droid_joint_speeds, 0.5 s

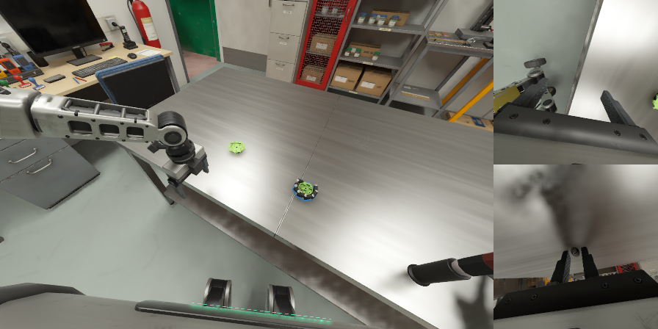R joints 102 130 -139 101 42 -9 -146, 213 -621 19, 63 -32 -71, 45 89 0, 22. L joints 93 47 -117 110 83 -66 -50, 398 199 70, 0 0 -100, 91 -41 0, 100. Torso joints 401. Base. Head 5 50. Camera 116 7 510, 64 6 -77, 9 -100 0

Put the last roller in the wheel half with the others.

[-0.01, 0.00, 0.00, 0.00, 0.00, 0.00, 0.00, 0.92, 0.00, 0.00, 0.00, 0.00, 0.00, 0.00, 0.00, 0.09, 0.000, 0.000, 0.000, 0.000, 0.00, 0.00]
